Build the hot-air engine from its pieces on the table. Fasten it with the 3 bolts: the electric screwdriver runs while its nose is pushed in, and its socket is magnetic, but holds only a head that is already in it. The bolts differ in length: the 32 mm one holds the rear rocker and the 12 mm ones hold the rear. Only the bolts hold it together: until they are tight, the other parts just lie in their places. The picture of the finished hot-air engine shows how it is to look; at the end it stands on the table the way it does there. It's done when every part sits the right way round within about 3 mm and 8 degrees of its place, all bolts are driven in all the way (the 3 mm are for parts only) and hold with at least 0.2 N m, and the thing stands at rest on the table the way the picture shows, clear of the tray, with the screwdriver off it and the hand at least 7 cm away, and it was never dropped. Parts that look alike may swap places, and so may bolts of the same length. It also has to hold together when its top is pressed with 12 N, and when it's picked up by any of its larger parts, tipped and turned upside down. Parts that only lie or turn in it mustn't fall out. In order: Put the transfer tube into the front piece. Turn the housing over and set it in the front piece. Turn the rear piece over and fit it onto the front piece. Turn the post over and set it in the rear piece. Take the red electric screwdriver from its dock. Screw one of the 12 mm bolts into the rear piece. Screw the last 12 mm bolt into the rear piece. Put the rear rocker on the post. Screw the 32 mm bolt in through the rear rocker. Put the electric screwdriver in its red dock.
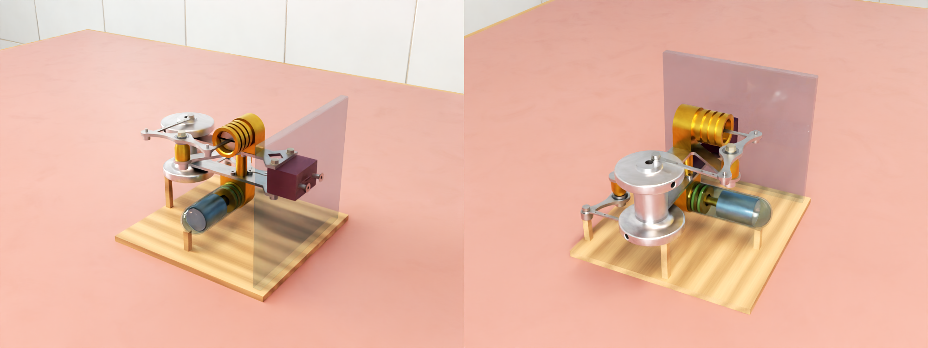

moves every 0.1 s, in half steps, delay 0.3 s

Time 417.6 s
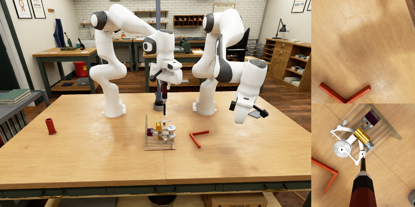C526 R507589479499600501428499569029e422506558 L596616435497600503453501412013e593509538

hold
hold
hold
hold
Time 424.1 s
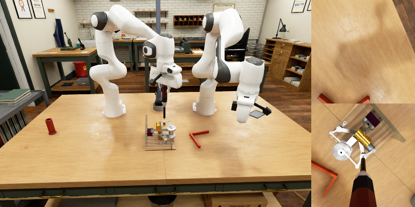C526 R507594478499600501428499569029e423506555 L597616434501600500453500412013e593508539

R500508500
R500506500
R500506500
R500506500
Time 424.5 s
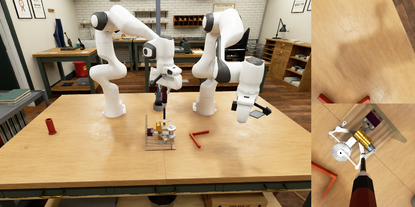C526 R507596478499600501428499569029e424506555 L597616434501600500453500412013e593508539

R500506500
R500506500
R500506500
R500504500
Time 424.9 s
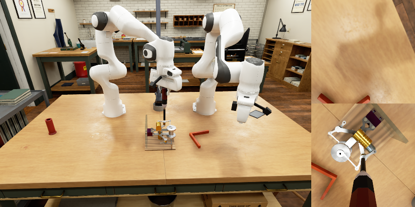C526 R507598478499600501428499569029e424506554 L597616434501600500453500412013e593508539

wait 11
R500504500
R500508500
R500512500
R500512500
R500510500
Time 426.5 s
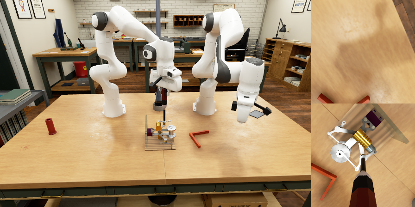C526 R507598478499600501428498569029e424506554 L597616434501600500453500412013e593508539

hold
hold
R498510500
hold
